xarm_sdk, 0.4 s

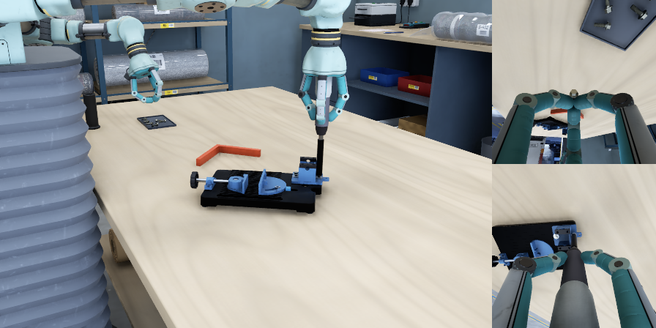R 663 -299 174, 0 0 -100, 34 -94 0, 22, tips 0 -19 145, 17 9 146, -16 9 146. L 476 320 104, 14 -44 -89, 65 71 -25, 1, tips 0 8 133, 8 -5 133, -7 -4 132. Base. Camera 49 -1140 438, 43 84 -34, 89 -46 -1
right.set_servo_cartesian([662.9, -298.9, 174.0, 180.0, 0.0, 20.0])
right.set_gripper_position(132)
right.move_thumb(0.0, -19.4, 145.4)
right.move_index(16.9, 9.4, 146.0)
right.move_middle(-16.0, 9.2, 146.0)
left.set_servo_cartesian([476.4, 320.0, 103.6, -164.3, 22.9, 143.8])
left.set_gripper_position(5)
left.move_thumb(0.0, 8.2, 132.7)
left.move_index(7.7, -4.7, 132.8)
left.move_middle(-6.9, -4.1, 132.1)
base.move(0.0, 0.0, 0.0)

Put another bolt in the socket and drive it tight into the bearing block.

right.set_servo_cartesian([662.9, -298.7, 171.2, 180.1, 0.1, 20.0])
right.set_gripper_position(43)
right.move_thumb(2.0, 4.6, 131.6)
right.move_index(-13.1, -12.6, 122.1)
right.move_middle(7.9, -5.7, 130.1)
left.set_servo_cartesian([458.1, 248.4, 105.7, -193.6, 36.9, 85.9])
left.set_gripper_position(0)
left.move_thumb(0.0, 3.4, 129.6)
left.move_index(2.7, 1.3, 127.8)
left.move_middle(-5.8, -3.1, 131.2)
base.move(0.0, -0.1, 0.0)
